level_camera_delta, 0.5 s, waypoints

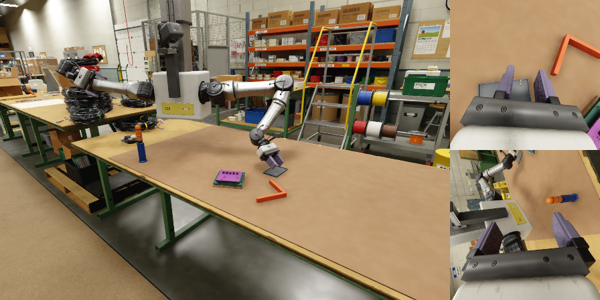R -640 112 1274, 87 50 -6, -49 82 -31, 92. L 237 474 1076, 48 57 -66, -81 0 -59, 38. Base. Camera 537, -1 35 94, 100 2 0

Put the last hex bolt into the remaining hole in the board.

R500500500 L501519500500501500501
